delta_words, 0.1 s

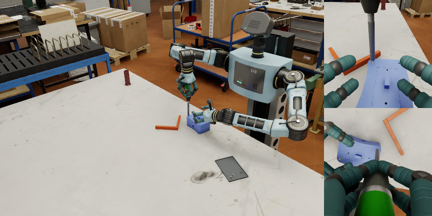R 97 725 1360, 1 100 0, -75 1 66, 0, tips 20 -5 125, 19 5 126, -19 11 129, -19 -15 130. L 146 824 1320, -61 29 74, 77 0 64, 54, tips 19 35 117, 19 -35 118, -19 -35 118, -19 35 118. Base. Camera 929, -3 51 86, 100 6 0

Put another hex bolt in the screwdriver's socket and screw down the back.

R down 4t498514491i500473480m500466475r500538474 L right 0 close 1t500500500i500500500m500500500r500500500 B500500500
